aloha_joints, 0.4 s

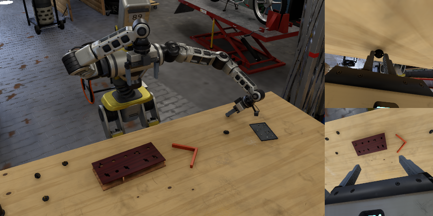R joints 123 27 -80 86 -60 115 -112, 388 -111 1207, 0 0 -100, 1 100 0, 110. L joints 53 69 -77 59 -73 103 8, 293 483 783, -53 -40 -75, 42 -89 18, 26. Torso joints 379. Base. Camera 1393 -589 1794, -73 41 -55, 49 87 0
[0.930, 1.203, -1.348, 1.021, -1.267, 1.800, 0.133, 0.23, 2.154, 0.480, -1.403, 1.504, -1.040, 2.007, -1.947, 1.00, 0.379, 0.000, 0.000, 0.000]

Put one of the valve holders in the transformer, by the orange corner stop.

[0.930, 1.203, -1.348, 1.021, -1.267, 1.800, 0.133, 0.11, 2.154, 0.480, -1.403, 1.504, -1.040, 2.007, -1.947, 1.00, 0.379, 0.000, 0.000, 0.000]
